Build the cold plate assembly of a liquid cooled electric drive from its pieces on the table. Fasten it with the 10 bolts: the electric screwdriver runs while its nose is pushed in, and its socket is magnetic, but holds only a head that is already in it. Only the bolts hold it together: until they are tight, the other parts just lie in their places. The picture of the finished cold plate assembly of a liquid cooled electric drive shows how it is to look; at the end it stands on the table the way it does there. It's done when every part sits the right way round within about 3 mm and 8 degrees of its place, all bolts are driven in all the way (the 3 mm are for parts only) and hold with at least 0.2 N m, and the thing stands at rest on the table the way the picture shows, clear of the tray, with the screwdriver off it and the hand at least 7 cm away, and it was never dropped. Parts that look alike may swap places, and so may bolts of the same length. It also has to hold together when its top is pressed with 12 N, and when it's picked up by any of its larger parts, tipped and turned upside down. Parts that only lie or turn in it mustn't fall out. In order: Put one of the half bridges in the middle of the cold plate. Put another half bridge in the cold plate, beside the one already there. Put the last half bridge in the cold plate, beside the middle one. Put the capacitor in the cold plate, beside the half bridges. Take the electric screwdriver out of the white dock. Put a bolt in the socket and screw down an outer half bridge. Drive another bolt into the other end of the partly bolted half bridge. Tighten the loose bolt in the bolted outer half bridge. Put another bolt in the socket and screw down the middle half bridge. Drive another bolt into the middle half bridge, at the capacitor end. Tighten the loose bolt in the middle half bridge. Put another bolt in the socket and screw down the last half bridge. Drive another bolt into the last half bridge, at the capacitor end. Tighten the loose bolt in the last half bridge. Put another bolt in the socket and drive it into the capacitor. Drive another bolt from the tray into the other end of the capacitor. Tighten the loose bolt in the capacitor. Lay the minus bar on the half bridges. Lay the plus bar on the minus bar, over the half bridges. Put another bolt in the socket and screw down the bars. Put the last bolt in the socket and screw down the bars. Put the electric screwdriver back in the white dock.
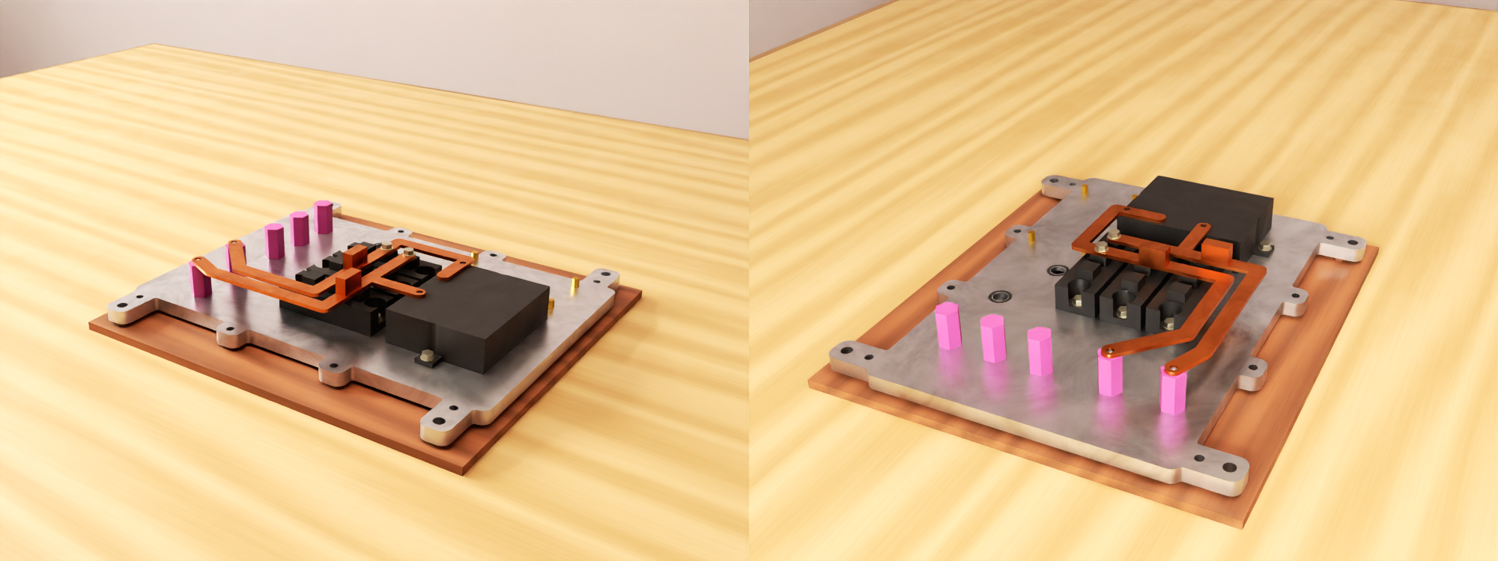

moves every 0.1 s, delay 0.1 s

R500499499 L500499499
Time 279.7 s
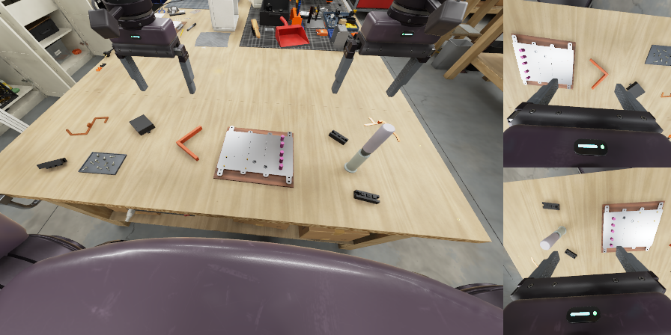C559 R563559335500600500400500510110e590491264 L451563343500600500400500510110e411494279 E506558

hold
hold
R500500498
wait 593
E504499
E524497
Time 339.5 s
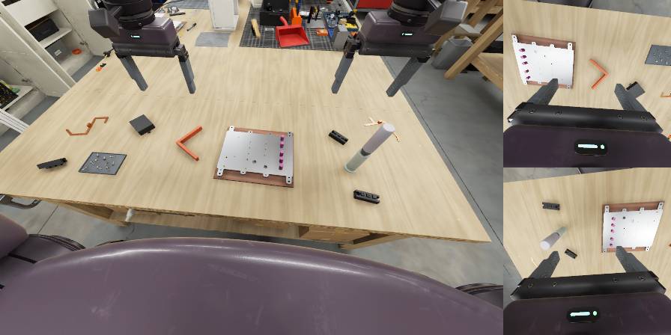C559 R563559335500600499400500510110e590491264 L451563343500600500401500510110e411493279 E506558

E553494
E580491
E590489
E578491
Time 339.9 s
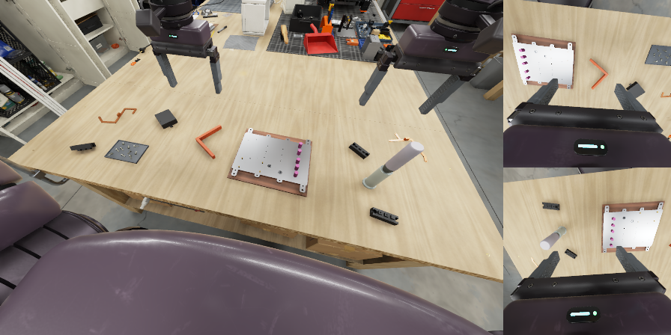C557 R585559317499600500406500533110e595492242 L478563352500600500406500533110e425494298 E519557

E549494
hold
hold
hold
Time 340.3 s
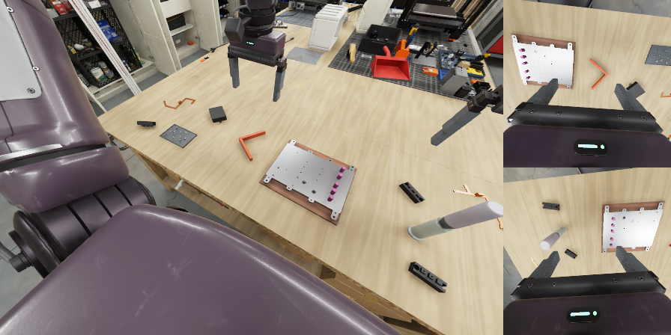C555 R601560296499600500415500553110e594492220 L505564353500600500415500553110e441494313 E532555

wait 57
E499500
E488500
E463500
E430500
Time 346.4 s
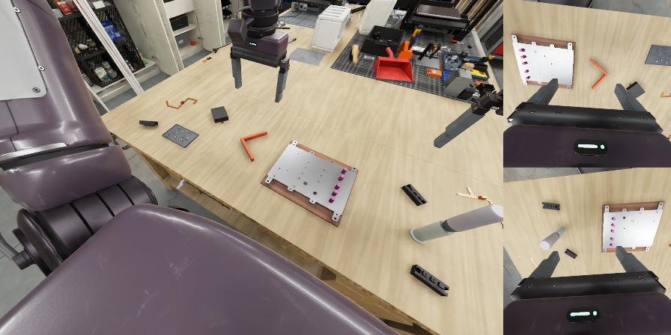C555 R600560298499600500414500551110e595492223 L502564353500600500414500551110e439494311 E530555

E398500
E374500
E360500
E359500
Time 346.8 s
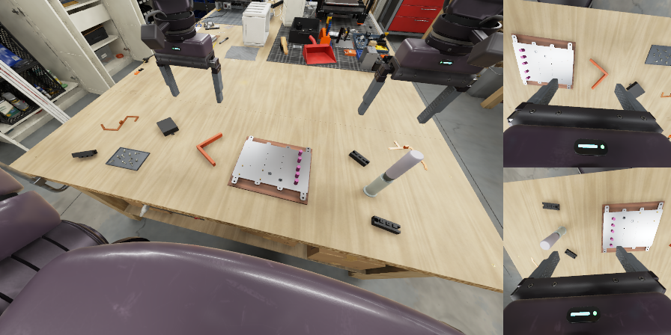C555 R561560335500600499400500508110e589492265 L449564342500600500400500508110e411494277 E505555

E371500
E394500
E427500
hold
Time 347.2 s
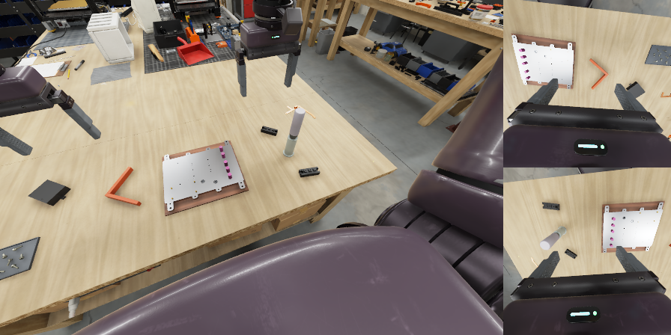C555 R498560351500600499411500455110e559492306 L399564299500600500411500455110e400494224 E473555

hold
L501500499
hold
hold
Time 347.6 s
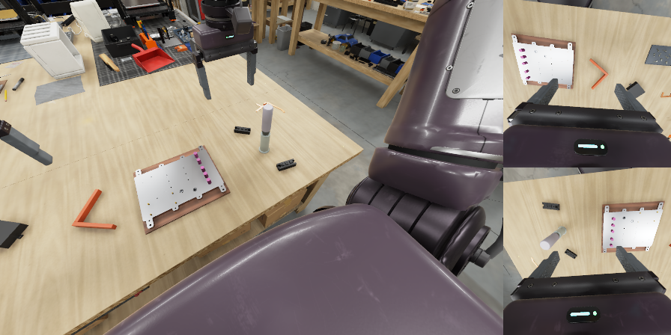C555 R487560351500600499415500447110e552492311 L393564289500600500415500447110e401494214 E468555

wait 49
E504500
E524500
E555500
E585500
E601500
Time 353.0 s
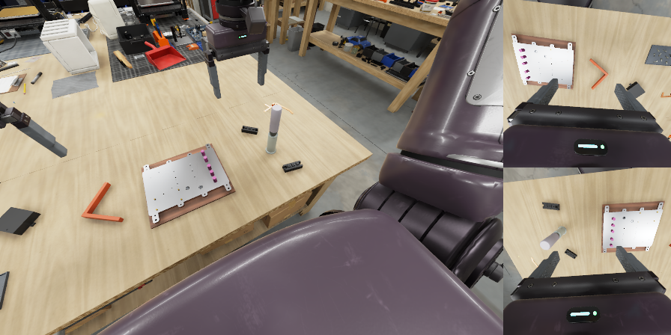C555 R504560351500600499409500459110e563492303 L402564304500600500409500459110e400494228 E476555

E596500
E571500
hold
hold
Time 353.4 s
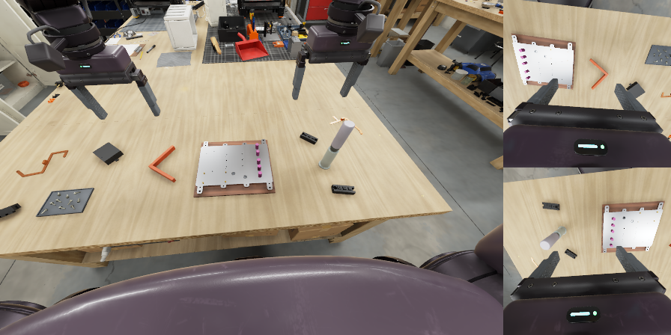C555 R549560341500600499400500497110e585492275 L437564335500600500400500497110e406494266 E498555

hold
hold
hold
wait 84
R501501499500499500483
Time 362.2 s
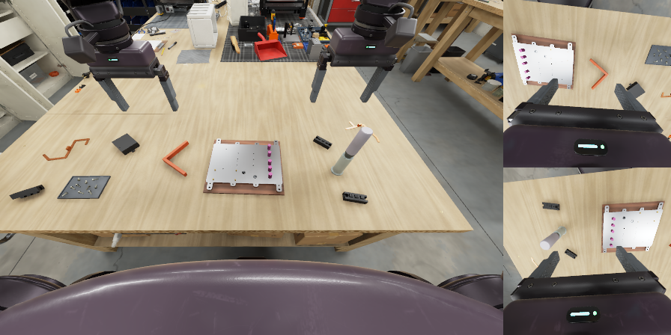C555 R552560340500600499400500500110e586492272 L440564337500600500400500500110e407494269 E500555

R501503501501496500500
R504509505501490499500e495498500
R508519510501480498500
R511528515502470497500
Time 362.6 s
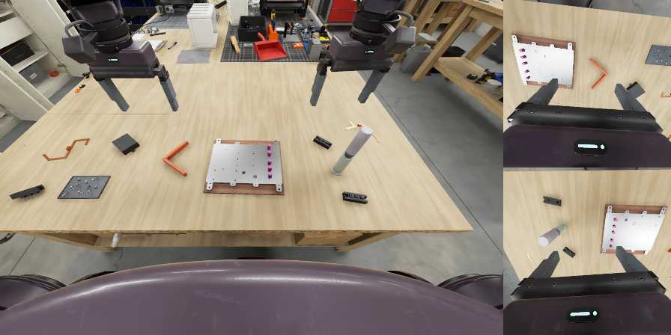C555 R554565342501600500402501483100e585492272 L440564337500600500400500500110e407494270 E500555

R514535520502464497500
R515537522502462496500e503514518
R515538522502461495500e505519521
R515538522502459495500e508525523
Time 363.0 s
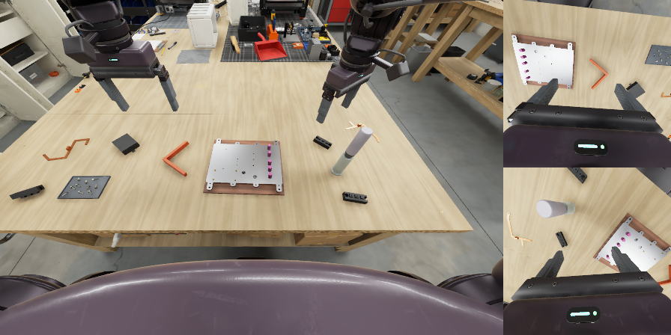C555 R560581352506600505428507431093e587498279 L440564337500600500400500500110e407495269 E500555

R515539524501458494500e509531525
R516540524501458493500e506531525
R517540522500459493500e506531522
R517538521500459493500e506534520
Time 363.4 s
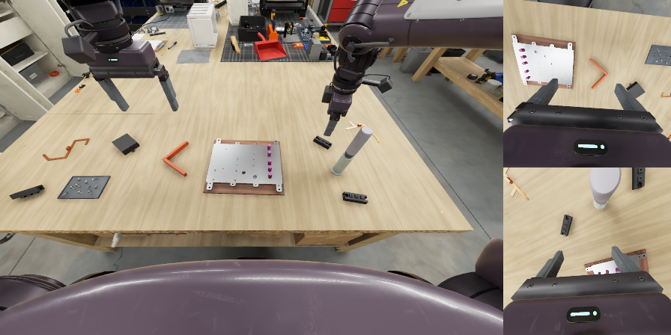C555 R567600363511599510485512402093e591511289 L440564337500600500400500500110e407495269 E500555

R518538522499458492500e502533519
R518538522499458491500e499533519
R515538522499460491500e499536518
R514536521498465491500e498537516
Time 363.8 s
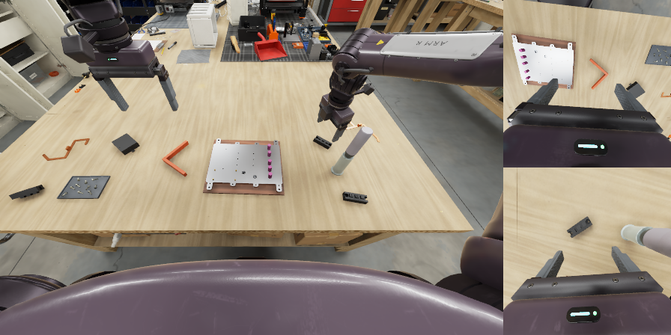C555 R575617373515598516548507412093e592526296 L440564337500600500400500500110e407494269 E500555

R514532518498472493500
R511526513499481495500e495523509
R507519508501490497500
R504513503501496499500
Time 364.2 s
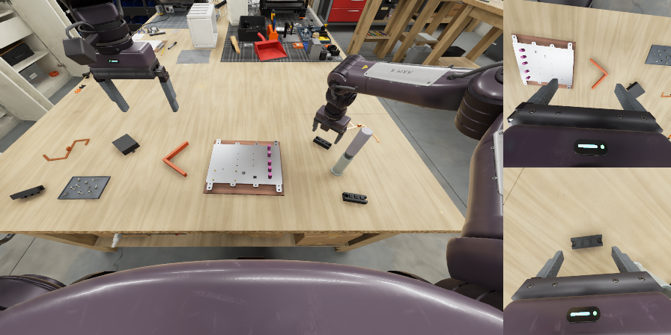C555 R579630379517597519573500431093e591536300 L440564337500600500400500500110e407495269 E500555

R501506501
hold
R499499499
hold
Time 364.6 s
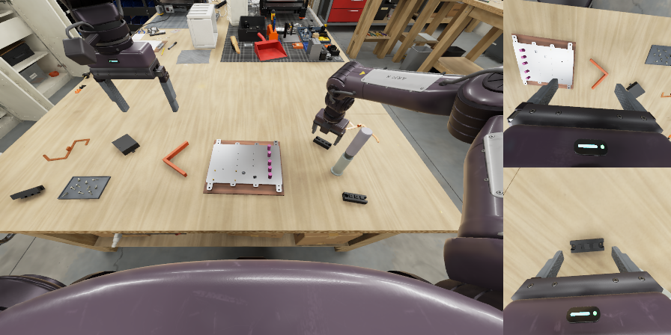C555 R580632380517597519573500432093e591538301 L440564337500600500400500500110e407495269 E500555

hold
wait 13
R500501499
R501503500
R502508501
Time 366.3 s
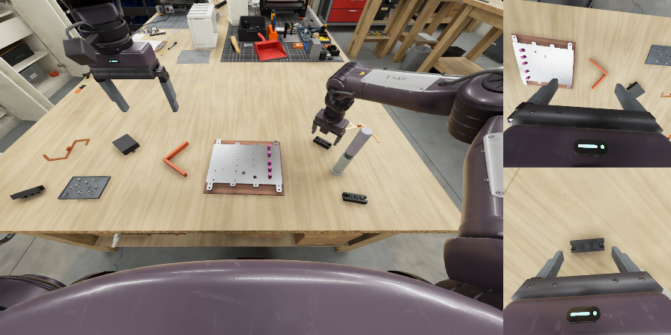C555 R580633380517597519573500432093e591538301 L440564337500600500400500500110e407495269 E500555

R503514502
R503517502
R503515502
R503512501500500499500
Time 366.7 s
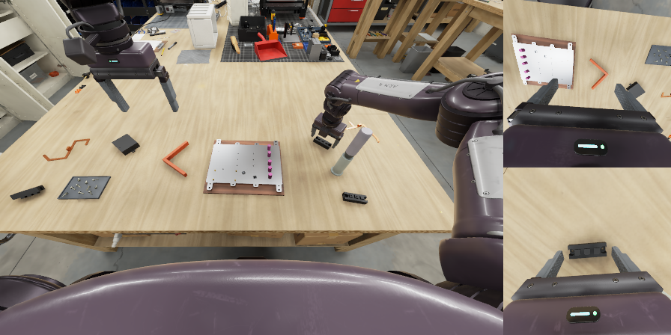C555 R581640382517597519573500432093e589542302 L440564337500600500400500500110e407495269 E500555

R502507500
R501504499
R501501499
R501500499
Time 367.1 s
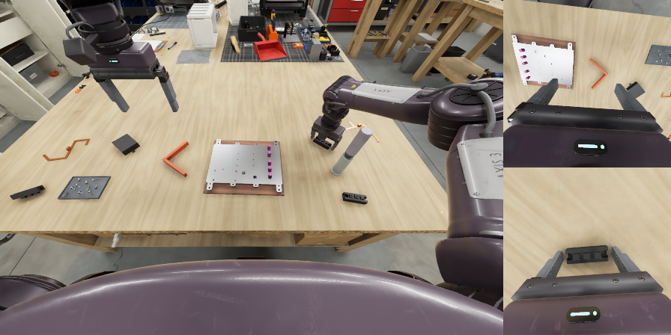C555 R582642382518597519573500432093e588544303 L440564337500600500400500500110e407495269 E500555

R501499499500500500460
R500499499500500500460
R499499499500500500460
hold
hold
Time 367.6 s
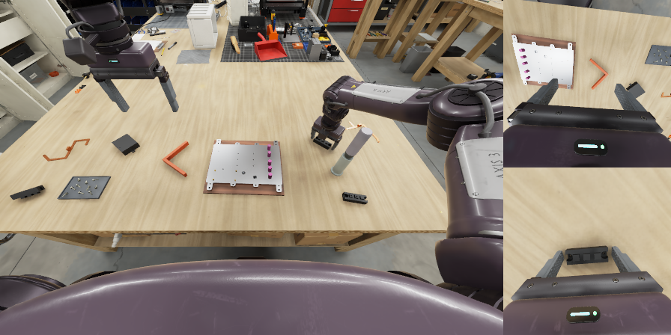C555 R582642382518597519573499432089e588544303 L440564337500600500400500500110e407495269 E500555

R500499498500500500460
R500499498500500500490
R500499499500500500490
R500499499501500500490
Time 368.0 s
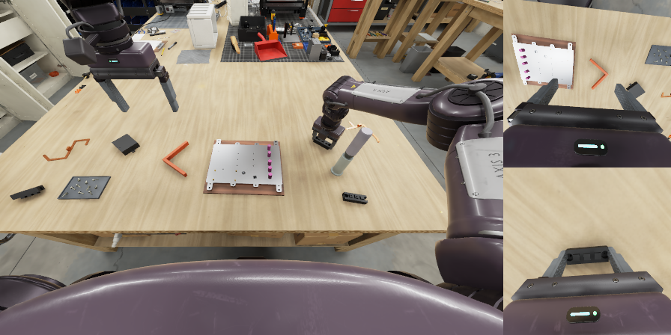C555 R582642382518597519573499432077e588544303 L440564337500600500400500500110e407495269 E500555

hold
hold
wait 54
R500497498
R500490498
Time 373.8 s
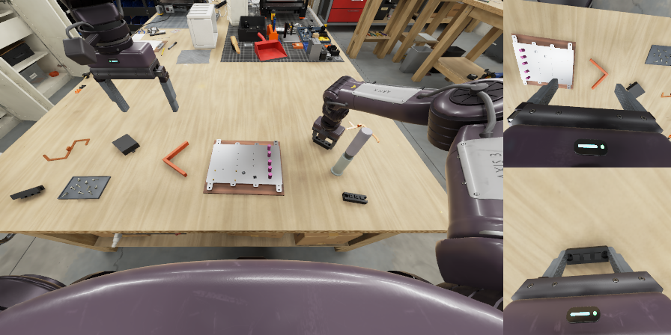C555 R582642382518596519573500432077e589544303 L440564337500600500400500500110e407495269 E500555

R499483499500500501500
R490479500500499504500
R480477502501497507500
R468481505501494511500
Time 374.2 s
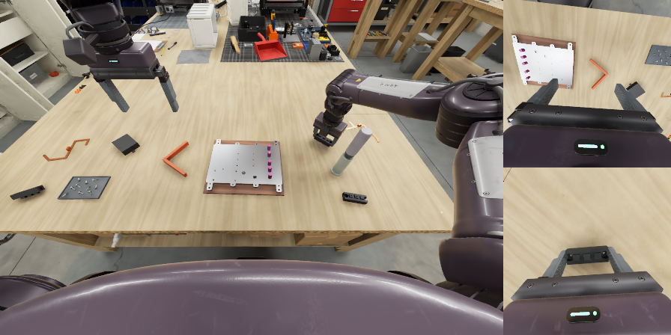C555 R579635383514597520574503433077e590540301 L440564337500600500400500500110e406495269 E500555

R457488506502492516500
R450493508503492518500
R447494508504491519500
R444494507504491520500
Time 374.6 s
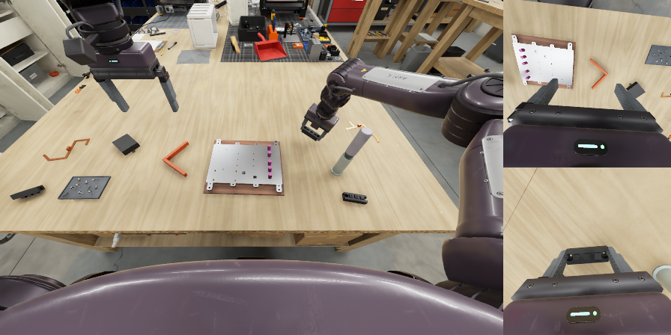C555 R559630386488596524578524443077e591542301 L440564337500600500400500500110e407495269 E500555

R445493506504491521500
R445491501503490521500
R444489495503489520500
R443485490503489521500e499512501
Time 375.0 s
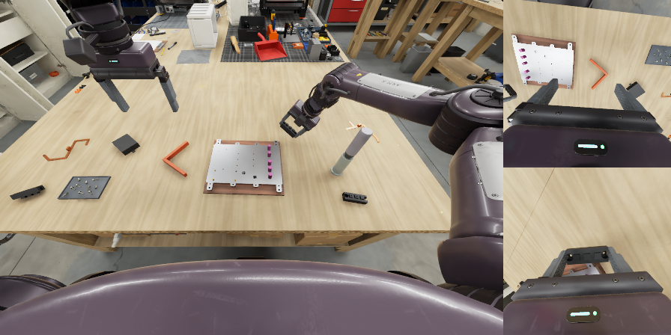C555 R534627388455586524574551456077e591548301 L440564337500600500400500500110e407495269 E500555

R443481485502488522500
R445478482501488522500
R449476480501488522500
R452473478502488523500
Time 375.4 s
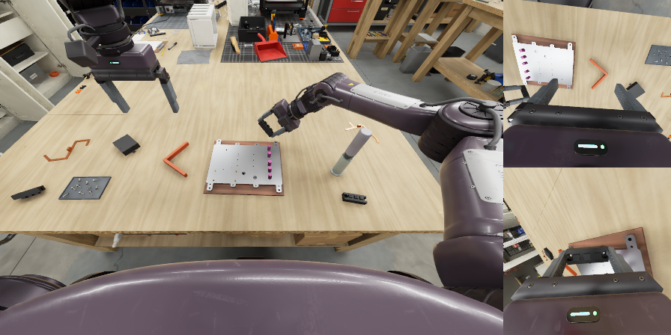C555 R510619382427566515560574470077e592554301 L440565337500600500400500500110e406495269 E500555

R454471474502488523500
R459468470502488524500
R462465468502487525500
R468464467503487526500
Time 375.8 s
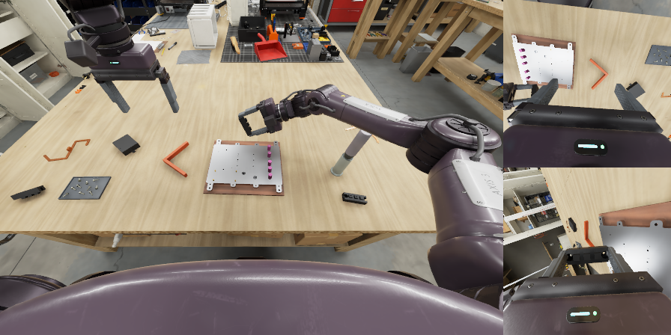C555 R490605370407535501535592482077e592564300 L440565337500600500400500500110e406495269 E500555

R473463465504488528500
R484462462506488530500
R494462458507489533500
R507468455510491536500
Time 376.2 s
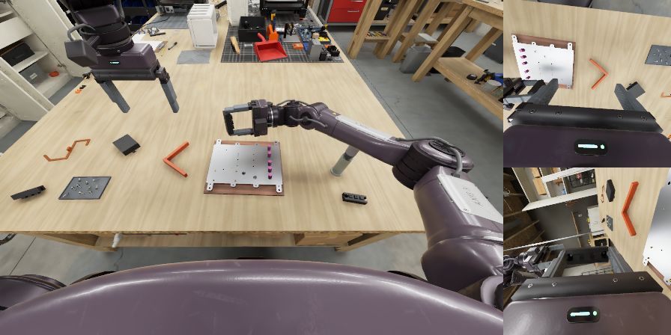C555 R480588355402493484494600493077e592578295 L440565337500600500400500500110e407495269 E500555

R519475453513492539500
R525487459512496534500
R524499468510499526500
R518504480507500517500
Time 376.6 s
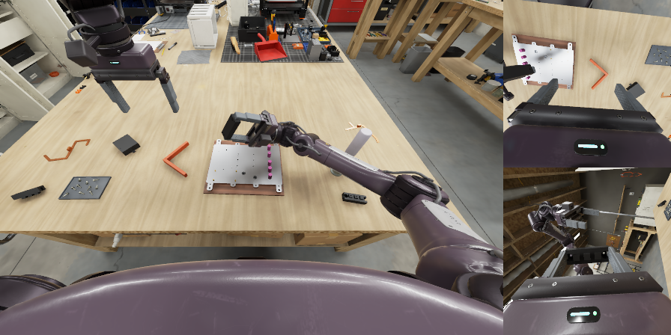C555 R488580337419450470446584508077e592595285 L440565337500600500400500500110e407495269 E500555

R509504490504500509500
R503502496
R501500498
hold
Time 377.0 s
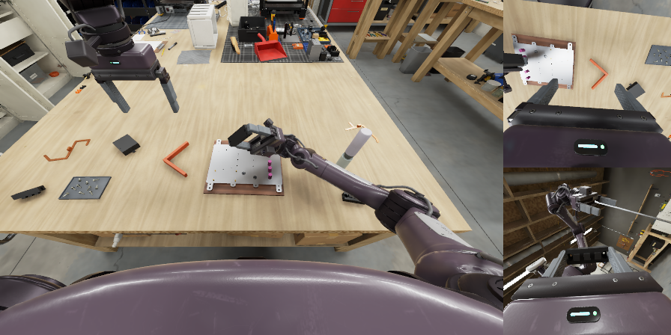C555 R492581333425442468436576512077e591597283 L440565337500600500400500500110e407495269 E500555

hold
R500500499
hold
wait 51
B500506500
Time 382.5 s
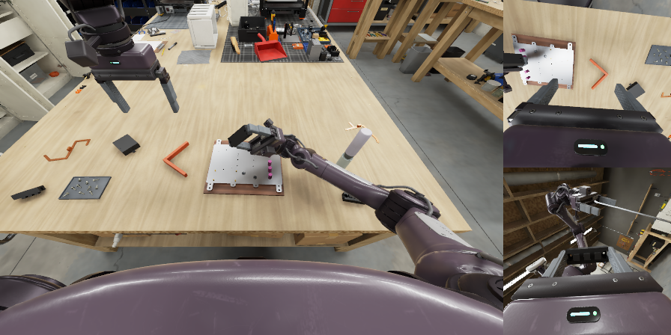C555 R492582333425442468436576512077e591597283 L440565337500600500400500500110e407495269 E500555

B500518500
B500533500
B500544500
B500551501
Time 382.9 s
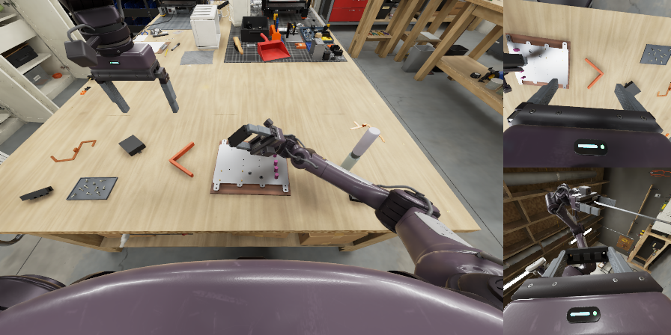C555 R491582333425442468436576512077e589597283 L439565337500600500400500500110e405495269 E500555

B499552501
B499548500
R504499498500500501500 B500539500
B500527500
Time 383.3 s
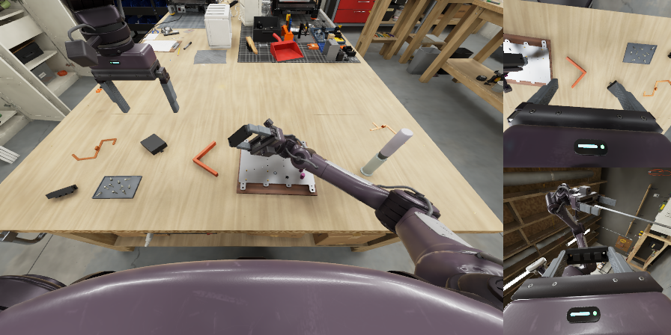C555 R492582333425442468436576512077e592598283 L440565337500600500400500500110e408495270 E500555

B500513500
hold
hold
R501499499
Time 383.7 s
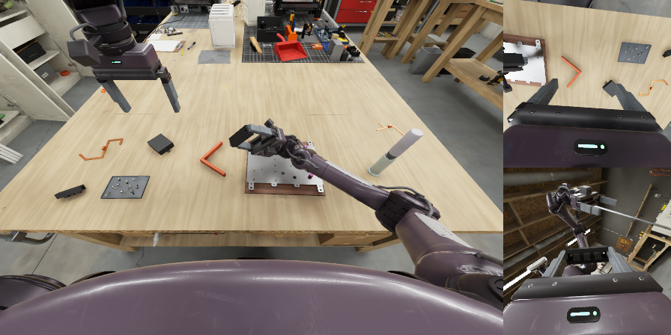C555 R493582333425442468436576512077e591598283 L441565337500600500400500500110e407495270 E500555

hold
hold
hold
hold
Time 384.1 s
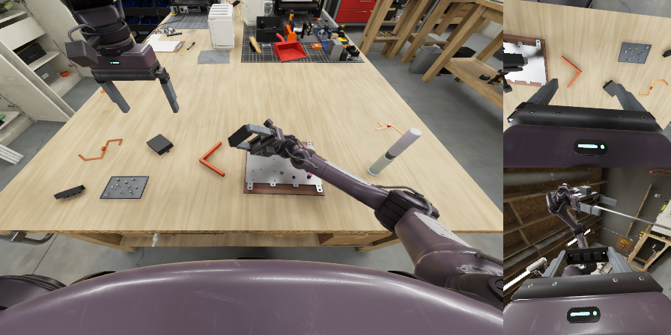C555 R492582333425442468436576512077e591598283 L440565337500600500400500500110e407495269 E500555

hold
hold
hold
hold
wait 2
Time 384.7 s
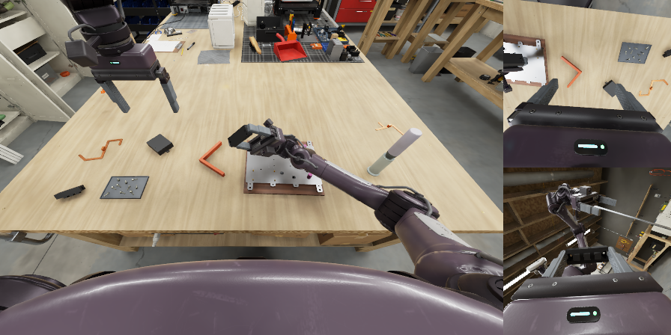C555 R492582333425442468436576512077e591598283 L440565337500600500400500500110e407495269 E500555

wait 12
R501500499499499499500
R501500499498497497500
R503502501495493492500
R505504502490489486500
R507506503485484478500
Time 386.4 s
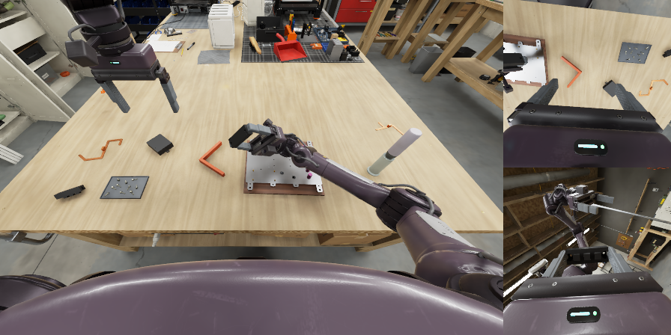C555 R493583333423447465442582502077e593594285 L440565337500600500400500500110e407495270 E500555

R509507503480480471500
R511508504478481468500
R511508504478483468500
R510508503478486468500
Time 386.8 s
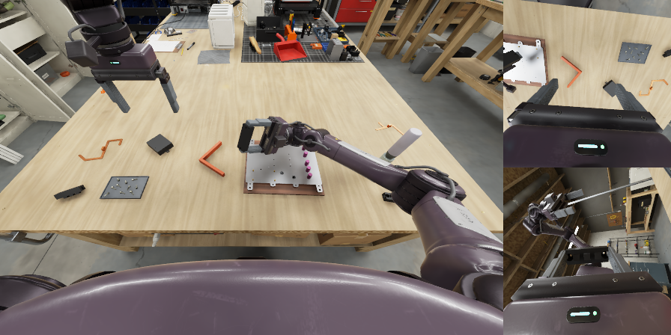C555 R497586335416470456487592462077e597579292 L440565337500600500400500500110e406495269 E500555

R509508504478489467500
R510507504478491466500
R511507504478493465500
R512509504477496464500
